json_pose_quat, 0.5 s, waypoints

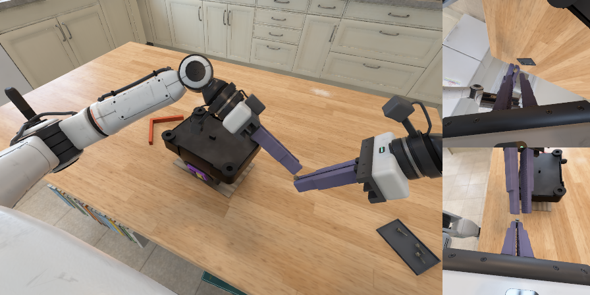R 435 -16 185, -5 67 -74, 97 -14 -20, 4. L 449 16 217, -4 -84 -55, 84 26 -47, 17. Base. Head 25 47. Camera 142 34 557, 62 29 -73, 42 -91 0
{"right": {"position": [0.435, -0.016, 0.185], "rotation": [0.297, -0.729, -0.583, -0.201], "gripper": 0.004}, "left": {"position": [0.449, 0.016, 0.217], "rotation": [0.212, 0.433, 0.765, -0.425], "gripper": 0.017}, "base": [0.000, 0.000, 0.000], "head": [0.435, 0.821]}

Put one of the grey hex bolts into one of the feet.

{"right": {"gripper": 0.000}, "left": {"position": [0.445, 0.007, 0.205], "rotation": [0.204, 0.418, 0.780, -0.419]}}
